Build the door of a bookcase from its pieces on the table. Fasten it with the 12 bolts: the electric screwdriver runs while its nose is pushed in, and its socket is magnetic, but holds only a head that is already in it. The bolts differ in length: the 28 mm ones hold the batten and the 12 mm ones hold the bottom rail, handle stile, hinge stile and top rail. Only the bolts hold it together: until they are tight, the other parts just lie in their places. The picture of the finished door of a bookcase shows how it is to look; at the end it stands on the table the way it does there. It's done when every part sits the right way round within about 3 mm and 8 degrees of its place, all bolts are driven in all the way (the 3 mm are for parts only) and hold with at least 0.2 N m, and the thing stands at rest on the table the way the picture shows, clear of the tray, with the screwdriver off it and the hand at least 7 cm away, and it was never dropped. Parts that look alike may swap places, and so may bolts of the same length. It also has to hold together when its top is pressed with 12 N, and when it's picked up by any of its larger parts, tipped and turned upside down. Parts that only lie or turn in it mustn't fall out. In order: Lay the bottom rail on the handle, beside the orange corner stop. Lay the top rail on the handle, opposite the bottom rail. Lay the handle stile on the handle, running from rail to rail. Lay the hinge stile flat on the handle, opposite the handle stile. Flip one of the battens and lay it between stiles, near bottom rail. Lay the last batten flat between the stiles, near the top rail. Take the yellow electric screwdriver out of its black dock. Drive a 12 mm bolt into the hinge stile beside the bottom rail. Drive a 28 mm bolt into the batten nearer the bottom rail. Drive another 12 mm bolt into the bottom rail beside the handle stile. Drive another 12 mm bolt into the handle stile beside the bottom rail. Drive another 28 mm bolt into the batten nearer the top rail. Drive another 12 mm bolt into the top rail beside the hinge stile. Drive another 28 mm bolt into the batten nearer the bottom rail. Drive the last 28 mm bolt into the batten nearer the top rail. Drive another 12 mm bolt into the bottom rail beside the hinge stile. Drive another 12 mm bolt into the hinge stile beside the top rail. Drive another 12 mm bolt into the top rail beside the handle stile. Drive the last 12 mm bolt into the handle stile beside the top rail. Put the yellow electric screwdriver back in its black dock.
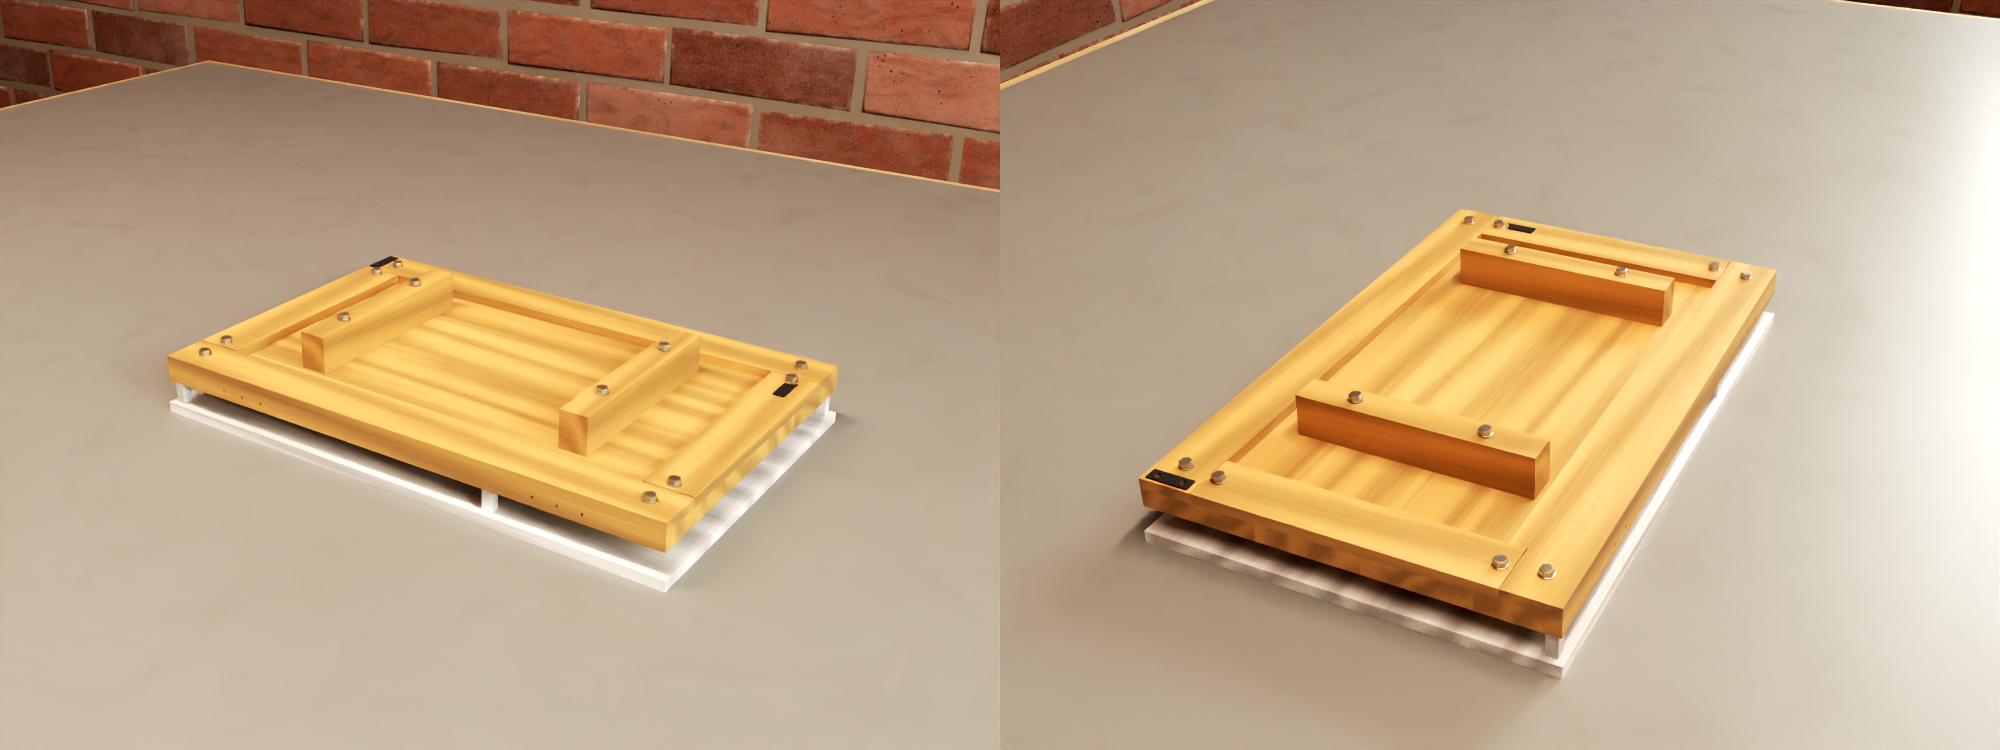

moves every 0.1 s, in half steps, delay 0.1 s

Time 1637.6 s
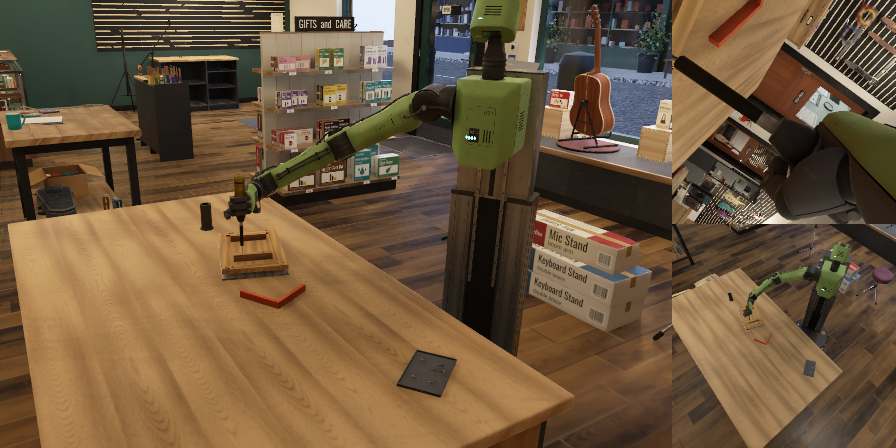C521 R422638655414503449551503414000t535565602i520539566m505538566r490535560e512604724

R500498500r499508495
Ri501508491
hold
hold
Rr499508494
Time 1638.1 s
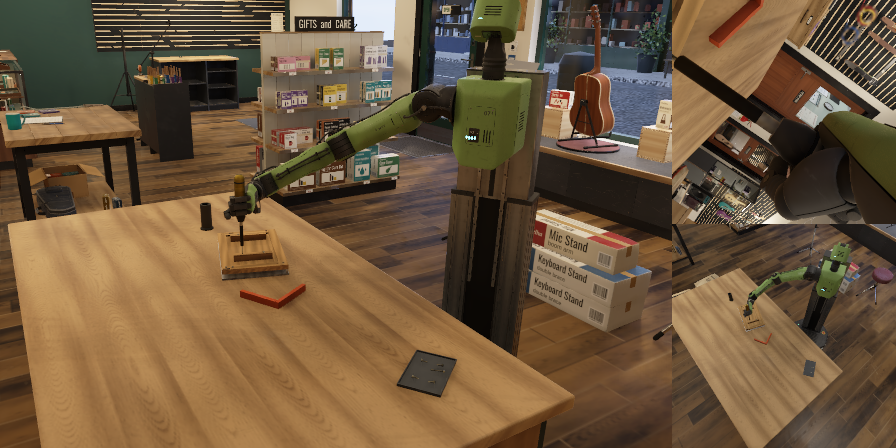C521 R422638655414503449551503414000t535565602i520539566m505538566r490535560e512604724

R500502500
R500506500502502499500
R500508500
R501506502500504500500
R501508502
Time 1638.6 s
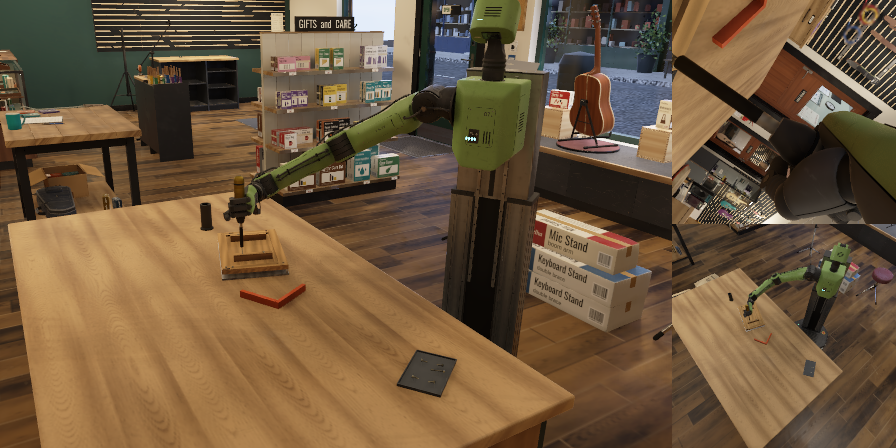C521 R421639655413503450550503413000t535565602i520539566m505538566r490535560e512605724

R501508502m501508495
R501508502502502499500
R501508502502502499500
R500506500502502499500
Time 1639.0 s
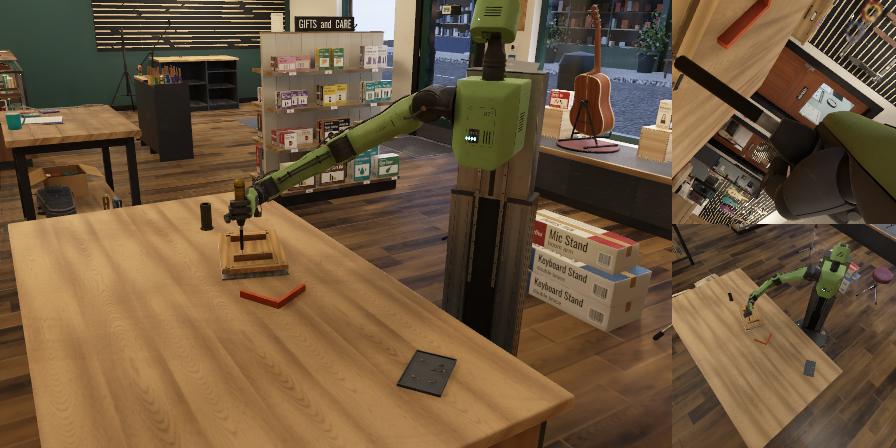C521 R421641655412503452548503412000t535565602i520539566m506538566r490535560e513607723

R501506502501502497500r500508494
R501506502501502497500m499508494
R500506500500502500500
R500504500500502500500
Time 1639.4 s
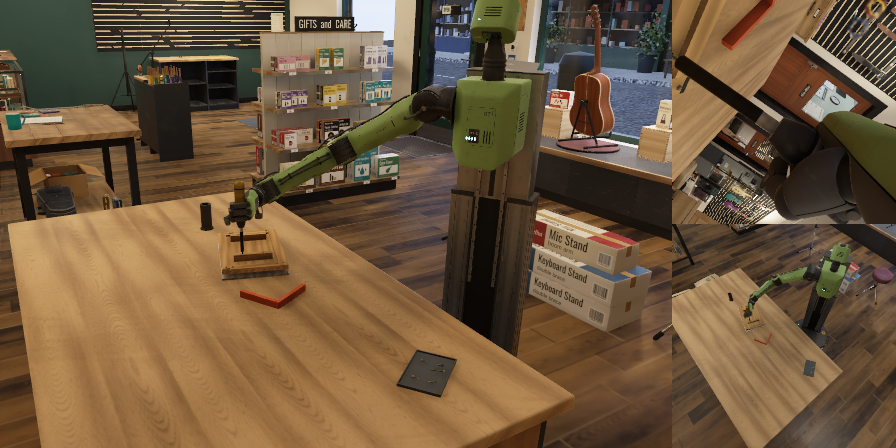C521 R421643655412503453547502412000t535565602i520539566m506538566r491535560e513608723

R498508501502502499500
R498510501502502499500i501508492
hold
R499506503501502502500
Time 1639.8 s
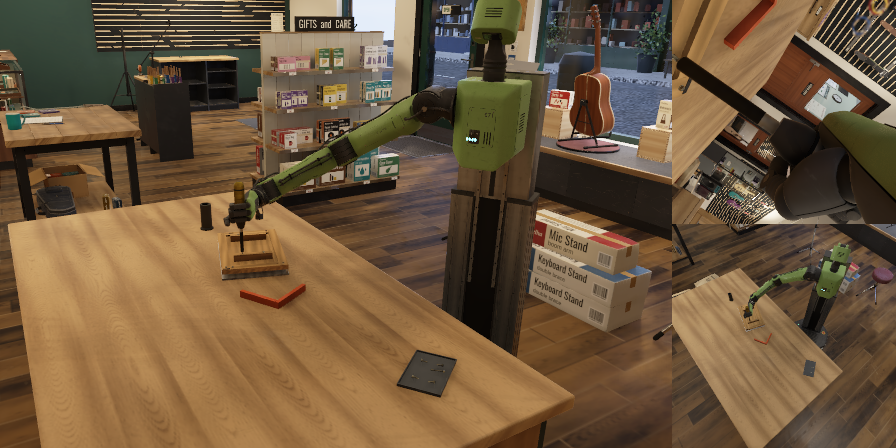C521 R421644655411504455545503411000t535565602i520539566m505538566r491535560e513608723

hold
hold
R501508502
hold
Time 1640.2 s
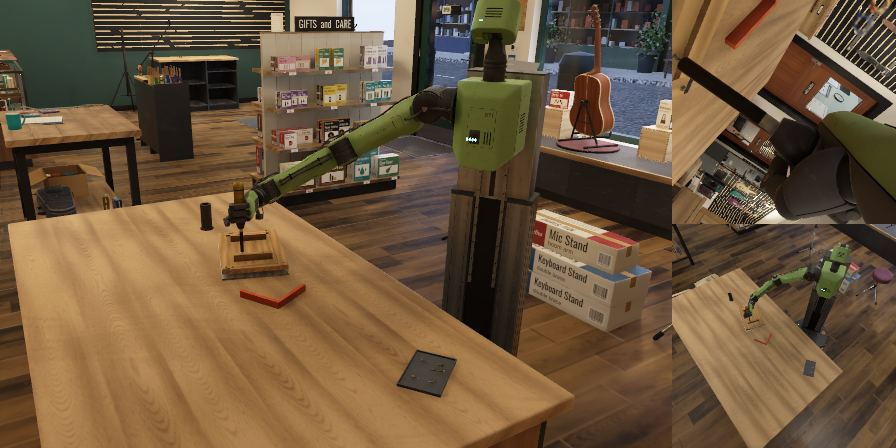C521 R421644655411504455545503411000t535565602i520539566m505538566r491535560e513608723

hold
R499506503499502503500r499507494
hold
R501508502
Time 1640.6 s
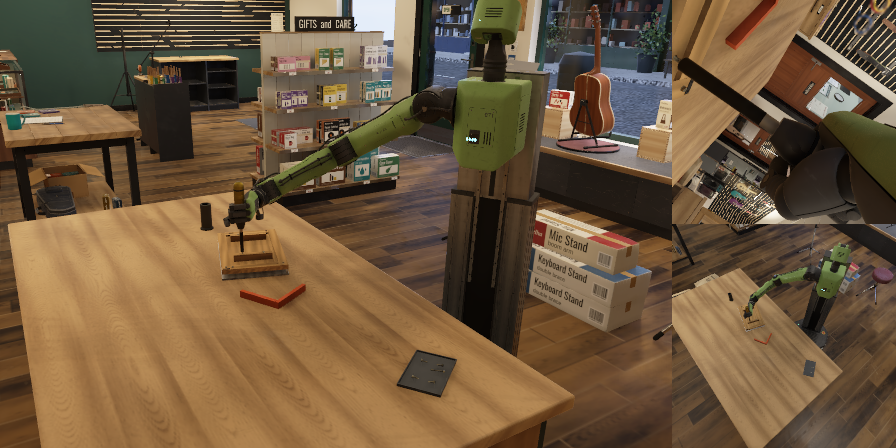C521 R421644655410504456544503410000t535565602i520539566m505538566r491535560e513608722

Ri501508491
hold
hold
hold
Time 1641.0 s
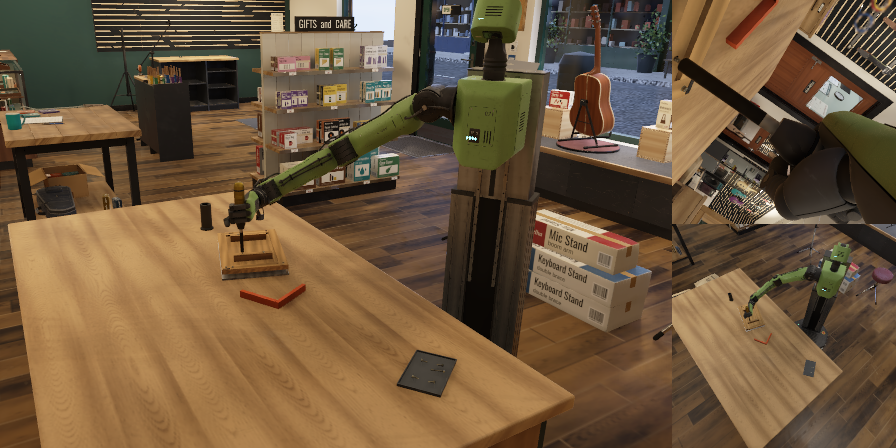C521 R421644655410504456544503410000t535565602i520539566m505538566r490535560e514608722

Rm501508495
R498508501
hold
hold
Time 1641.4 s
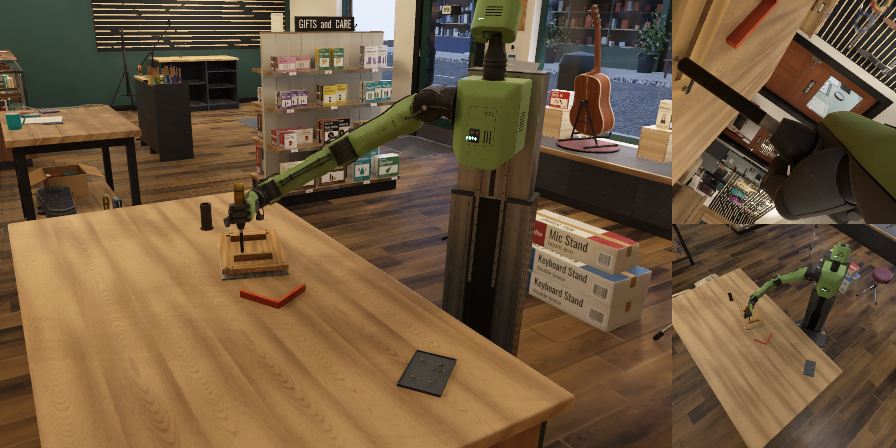C521 R421644655410504456544503410000t535565602i520539566m506538566r490535560e514609722

hold
Rm500508494
hold
R498508501
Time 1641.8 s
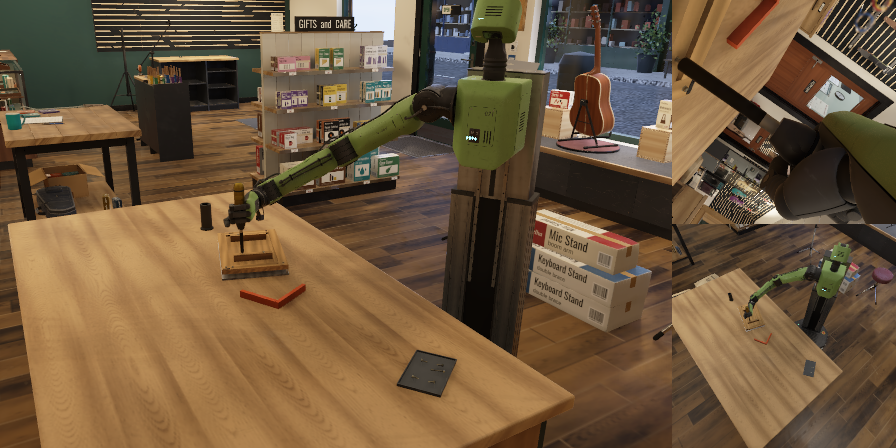C521 R421644655410504456544503410000t535565602i520539566m506538566r490535560e514609722

Rm499508494
hold
R499506503501502502500
hold
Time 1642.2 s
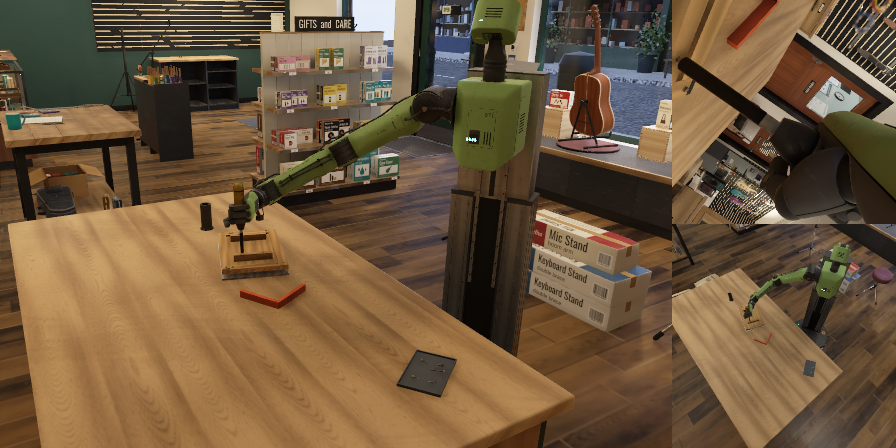C521 R421644655410504456544503410000t535565602i520539566m505538566r490535560e513609722

R501508502
hold
R499508503
hold
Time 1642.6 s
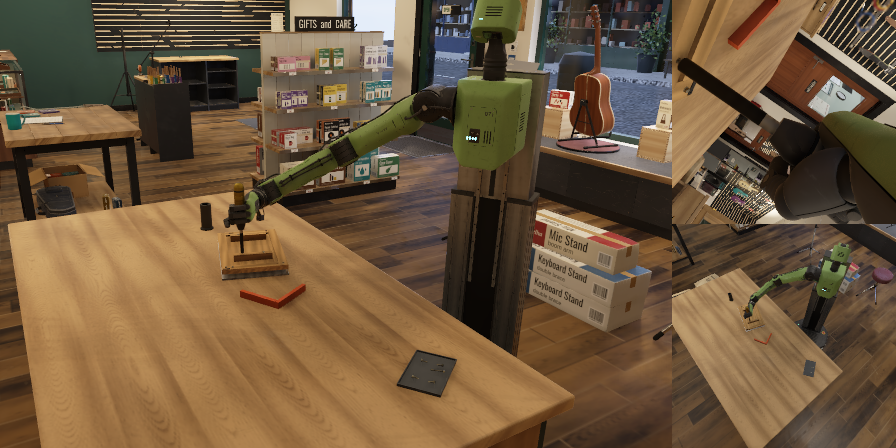C521 R421645655410504457544503410000t535565602i520539566m505538566r490535560e514609722

hold
R499508503
hold
Rm501508495r500508493
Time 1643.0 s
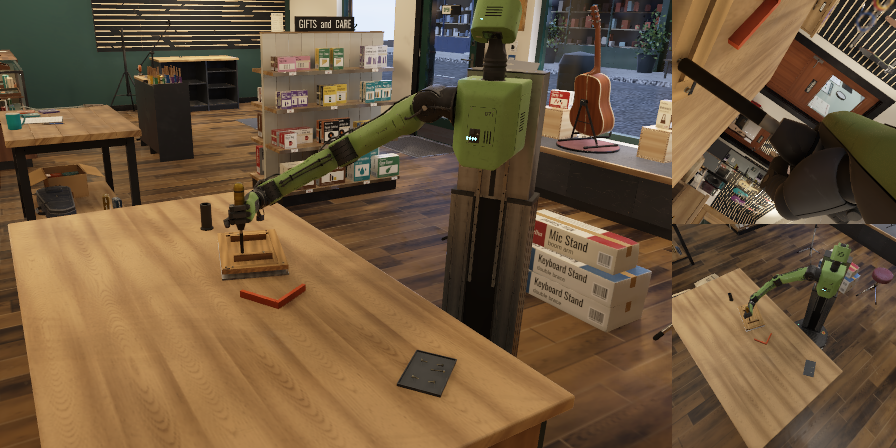C521 R421645655410504457543503410000t535565602i520539566m505538566r490535560e514609722

hold
R498508501
hold
R498508501
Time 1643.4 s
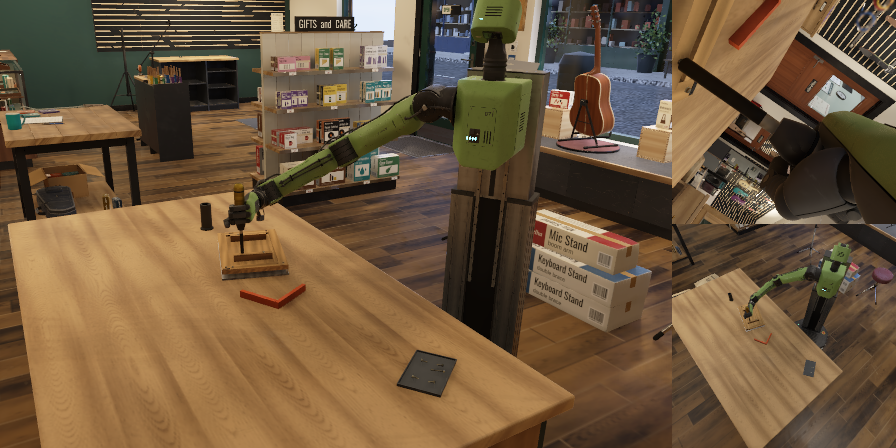C521 R421645656410504457543503410000t535565602i520539566m506538566r491535560e514609722

R499508503499500503500
hold
Rm499508494
R499508503r499508494
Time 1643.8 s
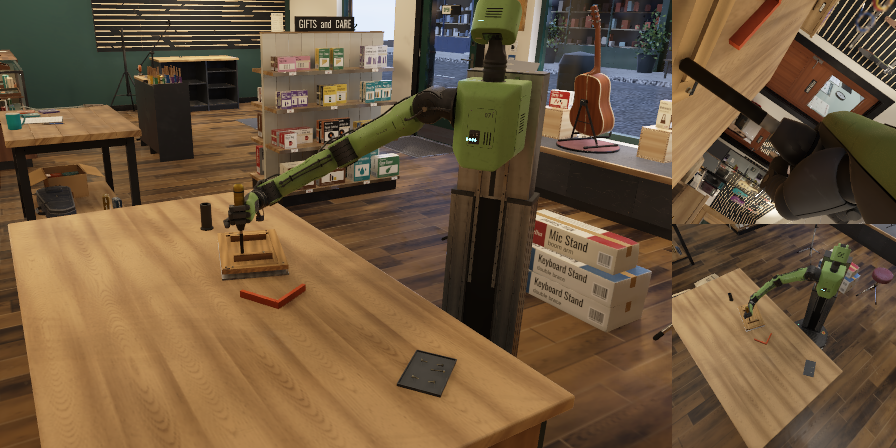C521 R421645656410504456544503410000t535565602i520539566m506538566r491535560e514609722

hold
R499508503501502502500
hold
R499508503499502503500
